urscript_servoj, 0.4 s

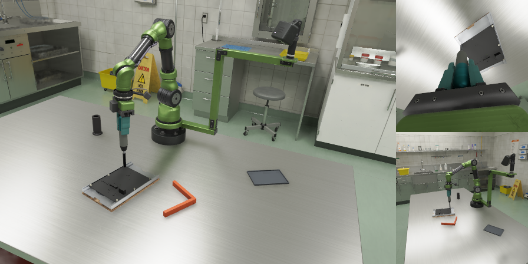R joints 18 5 18 113 -24 71 16, 350 -16 189, 4 -3 -100, 56 83 -1, 31. Camera 1200 601 703, -84 -31 -44, -38 92 7
servoj([0.3188, 0.0824, 0.3097, 1.9636, -0.4129, 1.2451, 0.2748])
rq_move(170)

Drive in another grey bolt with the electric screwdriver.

servoj([0.2102, 0.1240, 0.3594, 1.9336, -0.6019, 1.3054, 0.4804])
rq_move(255)
